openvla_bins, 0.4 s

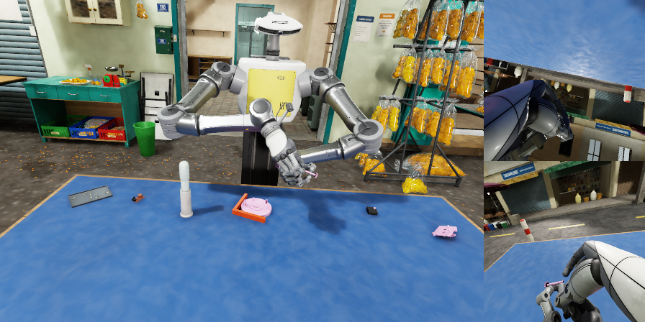R 190 26 821, 66 72 22, -19 44 -88, 6, tips 17 35 122, 19 67 124, 7 47 80, -11 44 72. L 219 40 828, 59 -2 -81, 50 -78 38, 0, tips 19 -44 122, 20 -56 124, 7 -48 72, -11 -45 64. Base. Camera 628, 5 -90 -43

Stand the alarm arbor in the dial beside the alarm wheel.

129 129 129 128 128 128 14 128 128 128 128 128 128 128 128 128 128 128 128 128 128 128 128 128 128 0 127 128 129 128 128 128 128 128 128 128 128 128 128 128 128
